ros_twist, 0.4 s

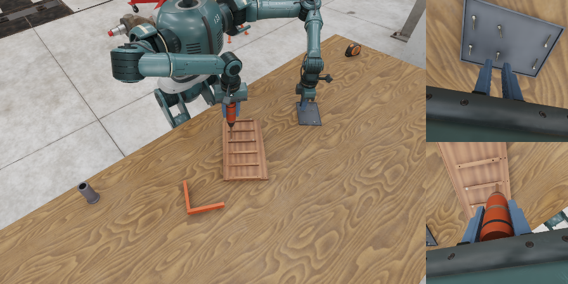R 384 -97 183, 0 0 -100, -57 -82 0, 36. L 452 268 39, 0 0 -100, 74 -67 0, 17. Base. Camera 920 -545 851, -54 36 -76, 62 78 -7

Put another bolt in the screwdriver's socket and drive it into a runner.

right_twist: {linear: {x: 0.001, y: 0.000, z: -0.007}, angular: {x: 0.00, y: 0.00, z: 0.00}}
right_gripper: {position: 0.000}
left_twist: {linear: {x: 0.000, y: 0.000, z: 0.000}, angular: {x: 0.00, y: 0.00, z: 0.00}}
left_gripper: {position: 0.017}
cmd_vel: {linear: {x: 0.000, y: 0.000}, angular: {z: 0.000}}
